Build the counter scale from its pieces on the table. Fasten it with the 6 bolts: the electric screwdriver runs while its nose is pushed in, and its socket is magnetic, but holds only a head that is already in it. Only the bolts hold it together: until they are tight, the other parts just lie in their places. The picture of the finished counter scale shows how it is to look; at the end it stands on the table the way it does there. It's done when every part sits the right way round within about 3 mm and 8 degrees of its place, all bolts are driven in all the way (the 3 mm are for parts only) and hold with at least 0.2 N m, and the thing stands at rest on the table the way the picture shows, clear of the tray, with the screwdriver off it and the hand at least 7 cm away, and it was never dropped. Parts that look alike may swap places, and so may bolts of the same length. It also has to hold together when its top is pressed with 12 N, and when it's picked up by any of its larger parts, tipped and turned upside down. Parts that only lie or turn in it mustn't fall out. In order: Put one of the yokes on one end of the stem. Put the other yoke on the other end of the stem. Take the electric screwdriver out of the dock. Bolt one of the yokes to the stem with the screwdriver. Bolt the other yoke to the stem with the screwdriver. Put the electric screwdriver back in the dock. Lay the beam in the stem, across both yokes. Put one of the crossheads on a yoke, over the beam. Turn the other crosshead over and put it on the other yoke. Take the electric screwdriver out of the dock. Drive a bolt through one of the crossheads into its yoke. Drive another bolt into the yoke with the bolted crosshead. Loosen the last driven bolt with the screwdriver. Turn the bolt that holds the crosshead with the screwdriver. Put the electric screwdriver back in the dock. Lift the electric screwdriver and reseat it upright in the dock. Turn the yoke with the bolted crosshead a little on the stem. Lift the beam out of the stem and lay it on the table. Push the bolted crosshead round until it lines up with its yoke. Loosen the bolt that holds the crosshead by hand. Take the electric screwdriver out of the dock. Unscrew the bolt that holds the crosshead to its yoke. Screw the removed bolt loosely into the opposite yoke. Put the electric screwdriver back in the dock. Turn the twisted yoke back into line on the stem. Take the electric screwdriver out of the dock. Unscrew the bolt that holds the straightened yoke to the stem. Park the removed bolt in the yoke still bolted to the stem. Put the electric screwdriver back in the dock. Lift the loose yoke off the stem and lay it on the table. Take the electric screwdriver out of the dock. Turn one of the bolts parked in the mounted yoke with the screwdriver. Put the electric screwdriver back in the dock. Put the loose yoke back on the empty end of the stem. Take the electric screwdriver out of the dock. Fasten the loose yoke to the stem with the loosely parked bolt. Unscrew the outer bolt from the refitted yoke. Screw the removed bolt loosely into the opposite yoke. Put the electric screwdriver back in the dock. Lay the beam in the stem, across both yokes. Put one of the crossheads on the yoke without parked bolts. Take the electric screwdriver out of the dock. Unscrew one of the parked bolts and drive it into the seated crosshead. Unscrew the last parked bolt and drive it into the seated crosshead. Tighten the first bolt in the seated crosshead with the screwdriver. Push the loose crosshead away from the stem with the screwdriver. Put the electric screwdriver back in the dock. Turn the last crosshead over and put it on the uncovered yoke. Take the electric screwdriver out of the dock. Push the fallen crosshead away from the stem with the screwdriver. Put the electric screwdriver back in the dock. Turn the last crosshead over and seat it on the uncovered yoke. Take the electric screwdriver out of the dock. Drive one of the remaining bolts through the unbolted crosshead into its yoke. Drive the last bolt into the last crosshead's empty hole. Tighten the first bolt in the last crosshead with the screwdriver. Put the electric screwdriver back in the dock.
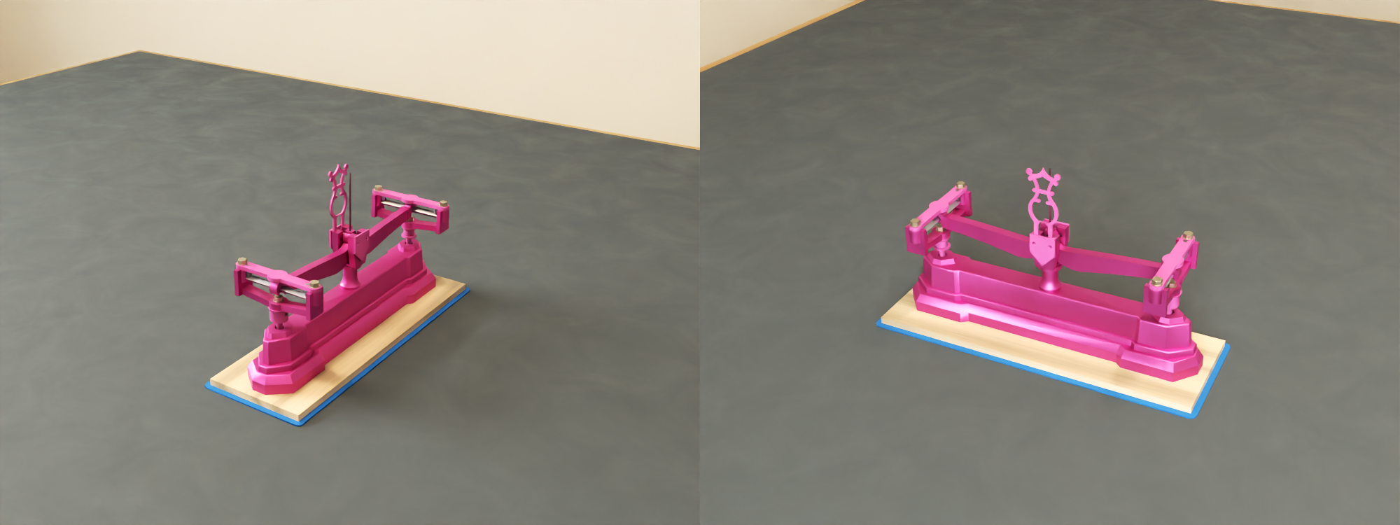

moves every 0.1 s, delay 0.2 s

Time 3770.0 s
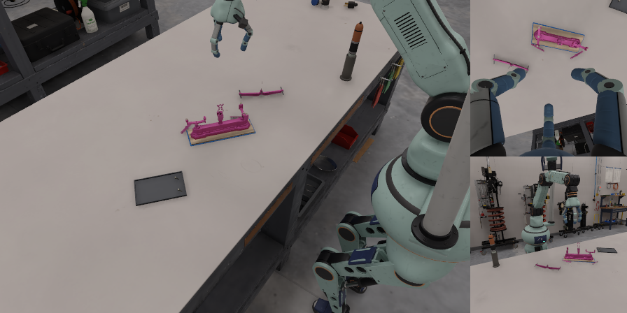C546 R486643490495600504400494504082t500450647i543524646m458525646e563565443

R468538482498508500500
R469540484498509500500
R474543487499510499500
R479545489499511499500
